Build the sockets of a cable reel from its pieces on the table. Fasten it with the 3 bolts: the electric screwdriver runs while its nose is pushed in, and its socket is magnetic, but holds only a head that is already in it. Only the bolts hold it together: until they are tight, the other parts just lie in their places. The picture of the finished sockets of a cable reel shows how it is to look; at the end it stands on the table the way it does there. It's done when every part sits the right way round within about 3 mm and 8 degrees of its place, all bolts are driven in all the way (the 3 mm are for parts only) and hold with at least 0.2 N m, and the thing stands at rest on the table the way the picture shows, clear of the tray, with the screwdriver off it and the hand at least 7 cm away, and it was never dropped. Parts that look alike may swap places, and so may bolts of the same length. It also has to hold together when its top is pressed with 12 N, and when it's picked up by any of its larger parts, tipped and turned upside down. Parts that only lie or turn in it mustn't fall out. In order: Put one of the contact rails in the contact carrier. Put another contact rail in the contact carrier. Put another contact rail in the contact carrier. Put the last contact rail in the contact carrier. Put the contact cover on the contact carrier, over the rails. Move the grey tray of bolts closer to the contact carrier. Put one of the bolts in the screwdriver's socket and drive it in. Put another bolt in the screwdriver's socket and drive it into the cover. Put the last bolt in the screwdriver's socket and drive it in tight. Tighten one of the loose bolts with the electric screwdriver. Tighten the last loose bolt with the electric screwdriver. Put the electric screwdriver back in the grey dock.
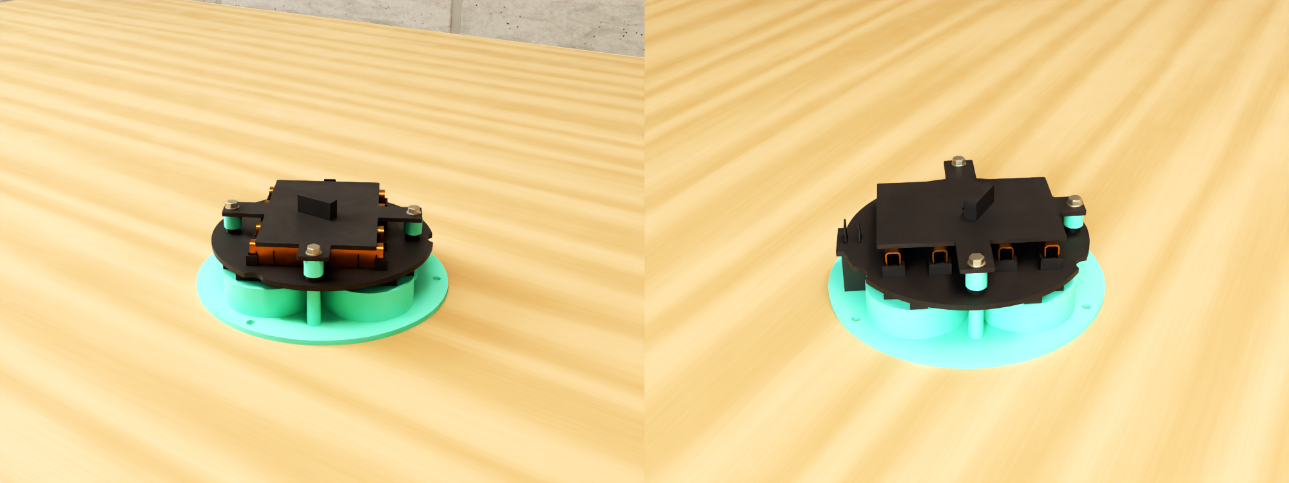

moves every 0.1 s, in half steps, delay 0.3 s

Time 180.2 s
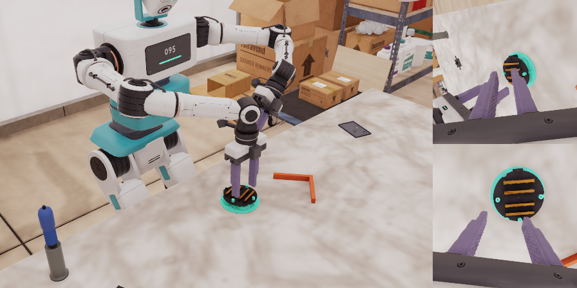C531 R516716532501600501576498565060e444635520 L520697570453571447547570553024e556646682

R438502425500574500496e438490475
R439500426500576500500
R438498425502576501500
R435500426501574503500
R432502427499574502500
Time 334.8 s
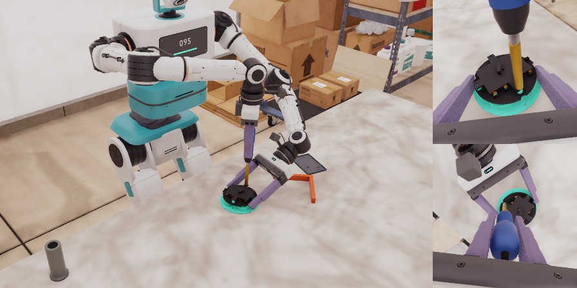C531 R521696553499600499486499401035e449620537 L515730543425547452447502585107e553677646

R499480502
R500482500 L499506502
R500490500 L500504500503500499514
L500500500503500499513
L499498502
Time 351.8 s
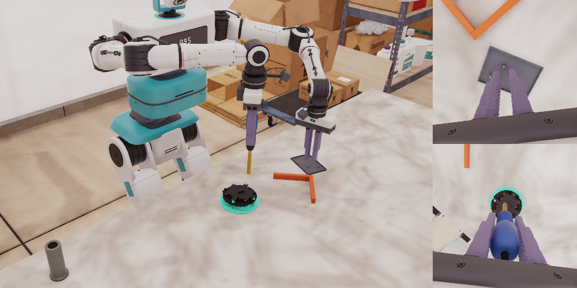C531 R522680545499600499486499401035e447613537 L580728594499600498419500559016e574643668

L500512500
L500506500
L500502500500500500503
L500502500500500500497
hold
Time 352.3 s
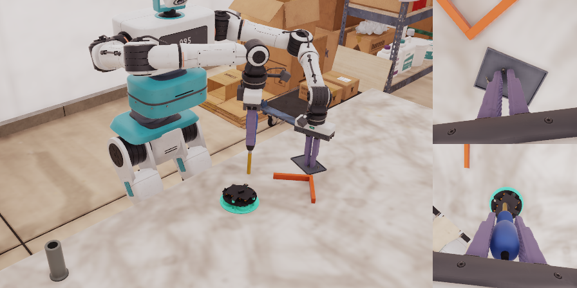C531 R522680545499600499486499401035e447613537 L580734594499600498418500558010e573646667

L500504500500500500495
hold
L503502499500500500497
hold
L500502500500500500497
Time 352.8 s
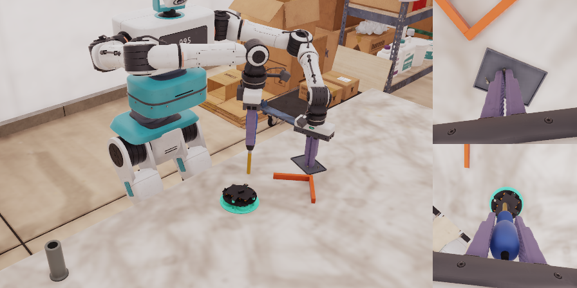C531 R521680545499600499486499401035e447613537 L580734594499600498419500558005e573646667

hold
hold
hold
hold
hold
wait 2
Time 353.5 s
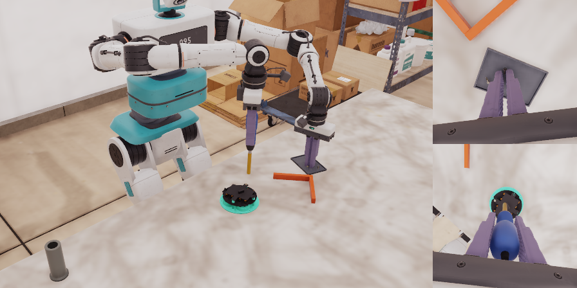C531 R522680545499600499486499401035e447613537 L580734594499600499419500558002e573646667

L502502501500500500497
hold
hold
L502502501498498499504
hold
L502502501500500500500
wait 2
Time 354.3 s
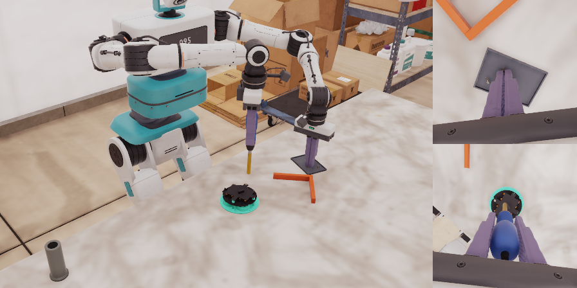C531 R522680545499600499486499401035e447613537 L580734594499600498418500558002e573646667

hold
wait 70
R501498503500502500500 L500502500500500500490
R511496513500508500500 L502496501
R523494528500518500500 L500486500e503486502
R542492546500532500500e542488535 L494470494496502507500
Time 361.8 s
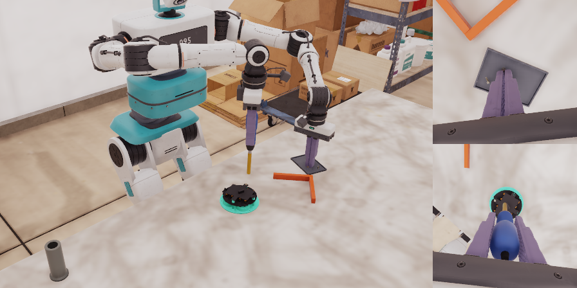C531 R522680545499600499486499401035e447613537 L580734594499600498418500558002e573646667

R554494558500542500500 L484456488491506515500
R548504552499536497500 L472450474481510528500
R532520536499524497500 L459452464472514539500
R516522516501512498500 L447460452465516547500
R504518505500504500500 L439472442458518550500
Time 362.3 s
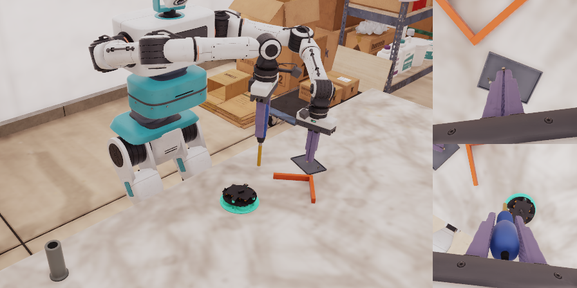C531 R531679556499600499460499408035e456612544 L577726592491599493420497560002e574643669

R500510500 L435488438455518552500
L432500438452516553500
L432506438450514549500
L435506438449510546500
L438506440453508544500
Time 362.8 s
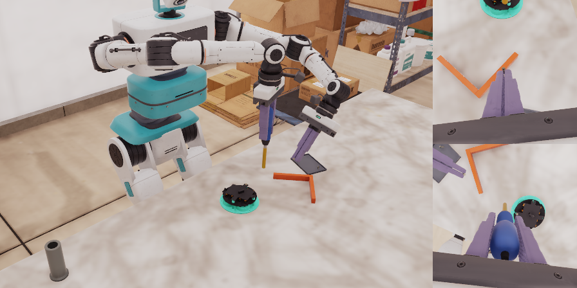C531 R534684559499600499453499412035e460614547 L563719579450581468434488574002e573652671

L440508445460506536500
L446504454469504524500
L454500463482502515500
L468500476491500507500
L480500486
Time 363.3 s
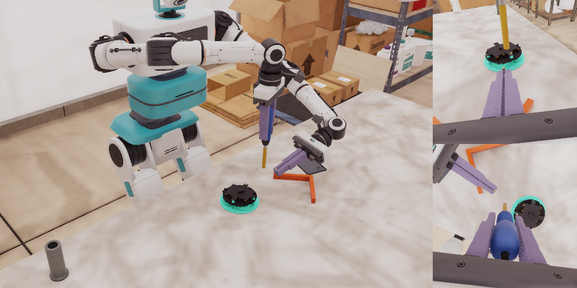C531 R534684559499600499453499412035e460614547 L544720562419529449446498584002e561673658

L491500495
hold
hold
hold
hold
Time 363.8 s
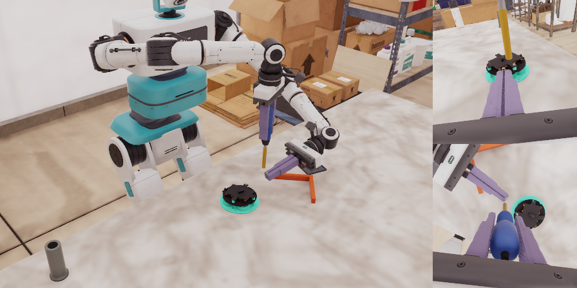C531 R534684559499600499453499412035e460614547 L538720557418522448447501584002e556677653

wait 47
R501498498
R505502496
R510506495
R513508494
R513508494
R508508495
R501506498 L500498500
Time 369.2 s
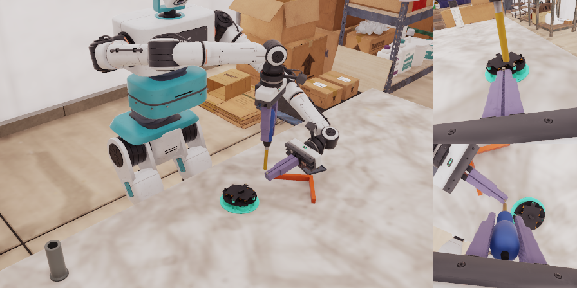C531 R536685558499600499453499412035e461615548 L538720557418522448447501584002e556677653

R500504500
R500502500
R500502500
hold
R500500500
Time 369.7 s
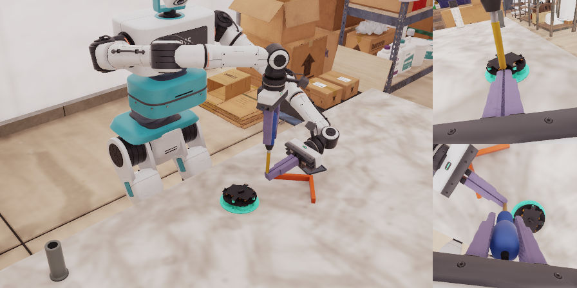C531 R537687557500600499453499412035e463616549 L538720557418522448447501584002e556677653

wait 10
L500498500499502502500
hold
L500498500500500500500
hold
hold
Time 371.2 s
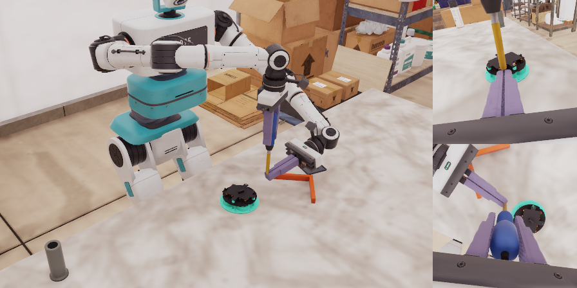C531 R537687557499600499453499412035e463617549 L538720557417522448447501585002e556677652

hold
hold
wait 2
R500502500500494500500
R500502500500460500500
R500502500500422500500
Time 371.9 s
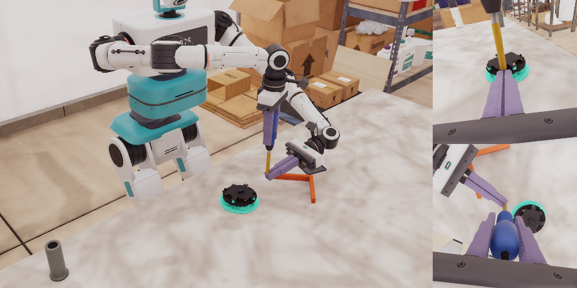C531 R537687557500600499453499412035e463617549 L538720557418522448447501585002e556677652

R500502500500408500500
R500502500500406500500
R500502500500404500500
R498502499500418500500
R498502499500486500500
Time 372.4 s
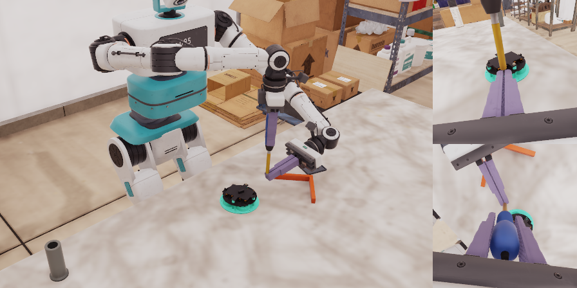C531 R538688557500600499509499400035e463618548 L538720557418522448447501585002e556677652

R500502500500558500500
R501502503500588500500
R501500503500584500500
R500500500500552500500
hold
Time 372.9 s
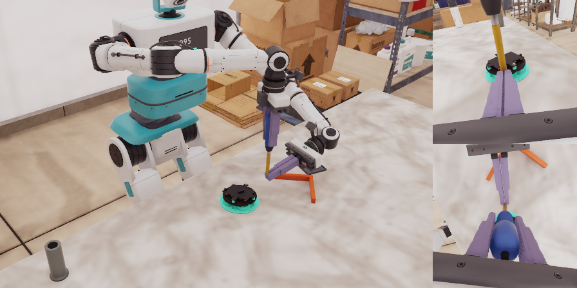C531 R538688557500600499521499402034e462620547 L538720557418523448447501585001e556677652

hold
R500502500500500500500
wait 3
R499500502
hold
hold
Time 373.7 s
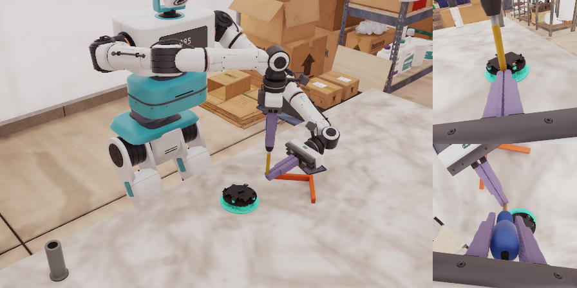C531 R538688557500600499489499401035e463619548 L538720557418523448447501585001e556677652

hold
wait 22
L500500500500500500540
L498500499500500500540
L498500499500500500540
L499500502500500500540
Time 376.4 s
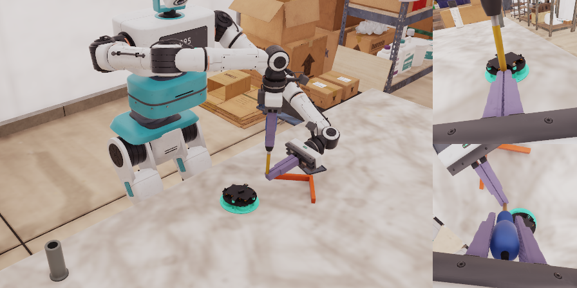C531 R537688557500600499489499401035e463619548 L538720557417522448447501585001e556677652

L501502503500500500540
L502502501500500500540
L500500500500500500540
L498500499500500500540
L500500500500500500540
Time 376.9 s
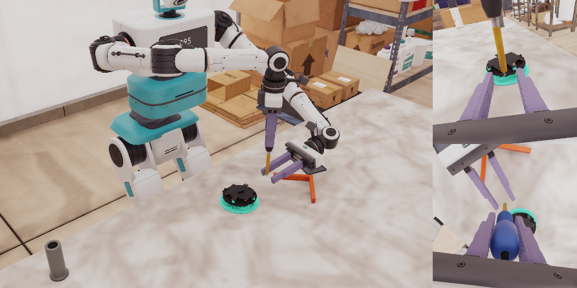C531 R537688557500600499490499401035e463619548 L538720557417522448447501585041e556677652

L500500500500500500540
L500500500500500500540
L499500502500500500540
L499500502500500500533
hold
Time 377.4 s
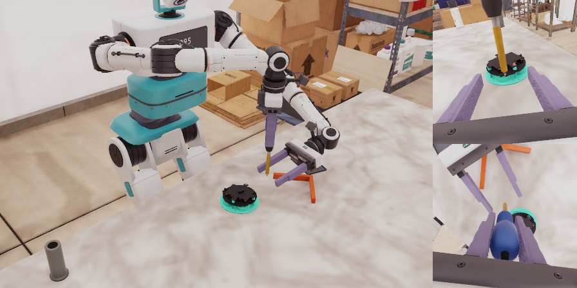C531 R537688557500600499489499401035e463619548 L538720557417522448447501585082e556677652

hold
hold
L498500499
R500494500 L490504494502500497500e505494503
R497490498 L478508487504500493500
R487488490500504500500 L464512478507500488503
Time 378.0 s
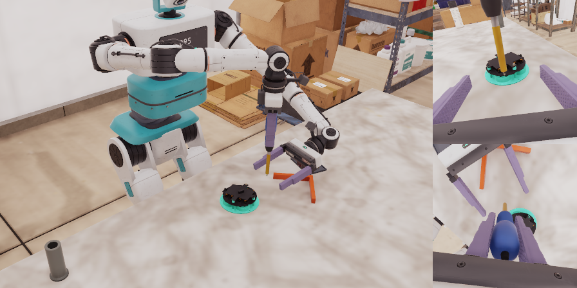C531 R537688557500600499489499401035e463619548 L538720557417522448447501585124e556677652

R476490481500510500500 L452516471509500485500
R461496472500514500500e462486470 L443518463510500483500
R449502465500518500500 L439520461513500482500
R442506461502520501500 L443520466510500483495
R440508457502522501500 L454522472508500486491
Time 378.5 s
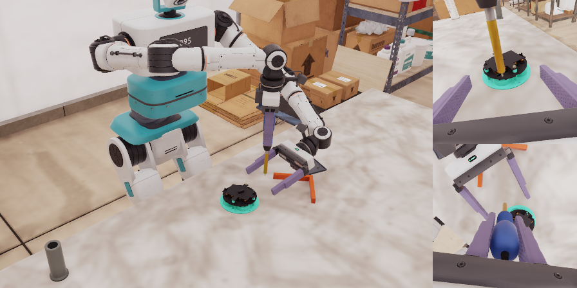C531 R536687556500600499487499401035e460618546 L531722553419530449447501585124e557676653

R440508457500522500500 L468520479505498491500
R440508457500522500500 L479516485503498495500
R441508458501520503500 L488512493501500498500
R448508462501518503500 L494508494
R464504471500514500500
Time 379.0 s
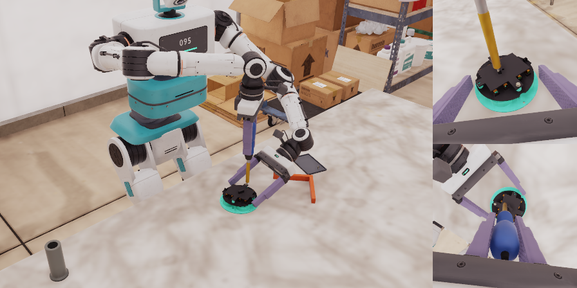C531 R519689544500600499467499406035e444616535 L516728544425546453447501585118e555675647

R478502482500508500500
R490500494499504502500
hold
hold
hold
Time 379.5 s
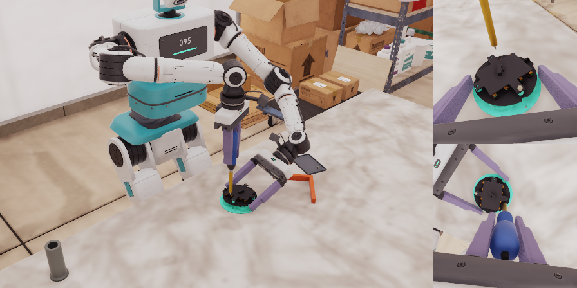C531 R507691535500600500454500411035e432617530 L514730542425547453447501585118e553676645

hold
hold
hold
hold
hold
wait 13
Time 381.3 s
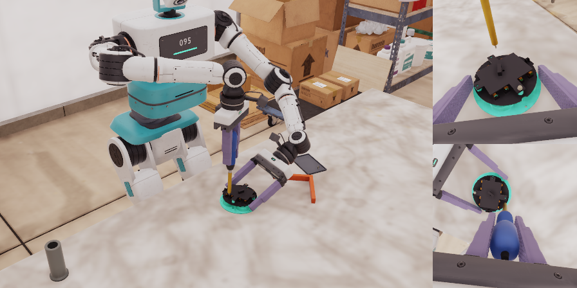C531 R507691535499600499453499412035e432617530 L514730542425547453447501585118e553676646

hold
hold
hold
hold
hold
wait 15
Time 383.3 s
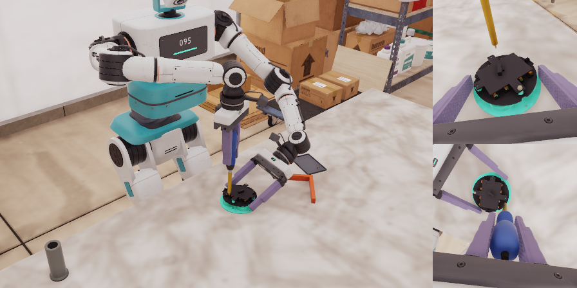C531 R507691535499600499453499412035e432617530 L514730542425547453447501585118e553676646

hold
hold
hold
hold
hold
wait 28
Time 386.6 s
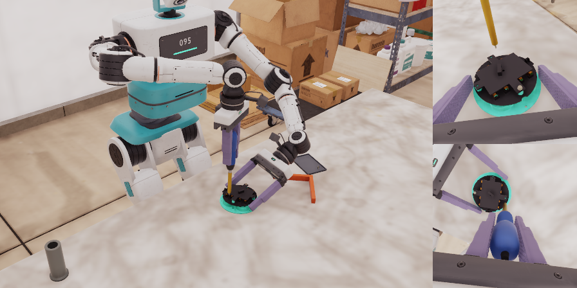C531 R507691535499600499453499412035e432617530 L514730542425547453447501585118e553676646

hold
hold
hold
hold
hold
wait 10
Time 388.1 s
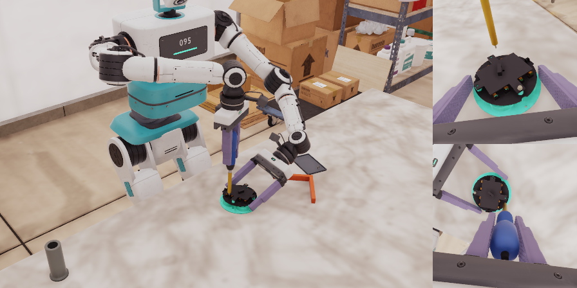C531 R507691535499600499453499412035e432617530 L514730542425547453447501585118e553676646

hold
hold
hold
hold
hold
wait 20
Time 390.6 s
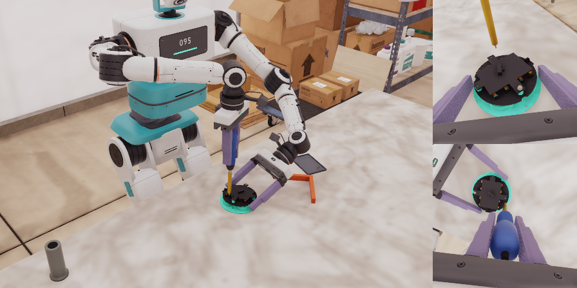C531 R507691535499600499453499412035e432617530 L514730542425547453447501585118e553676646

hold
hold
hold
hold
hold
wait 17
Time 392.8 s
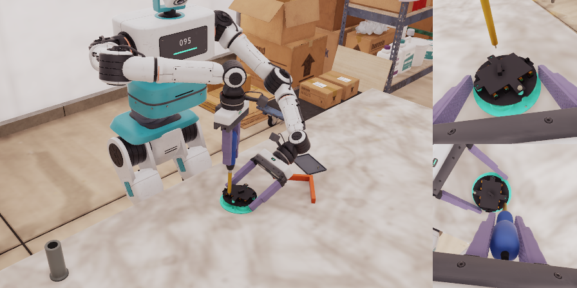C531 R507691535499600499453499412035e432617530 L514730542425547453447501585118e553676646

hold
hold
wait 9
R505502496
R511506493
R514508492
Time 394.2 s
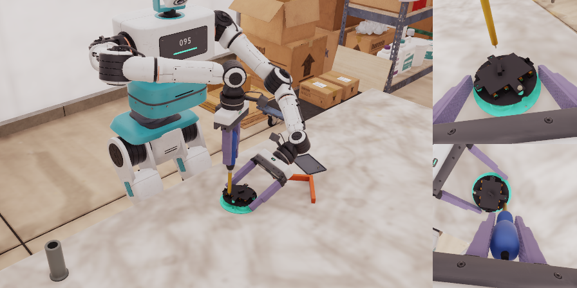C531 R507691535499600499453499412035e432617530 L514730542425547453447501585118e553676646

R513508494
R507506497
R503504499
hold
hold
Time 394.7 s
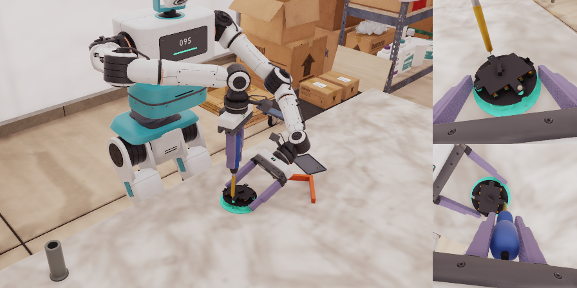C531 R509693534499600500453499412035e435618530 L514730542425547453447501585118e553676646

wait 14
R500500500
R500502500
R499502502
R499502502
R500502500
hold
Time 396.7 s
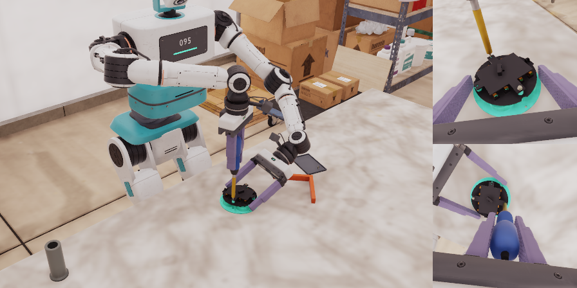C531 R510694533499600499453499412035e435619530 L514730542425547453447501585118e553676646

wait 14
R500498500
R500496500
R500494500
R502494501
hold
R503498499
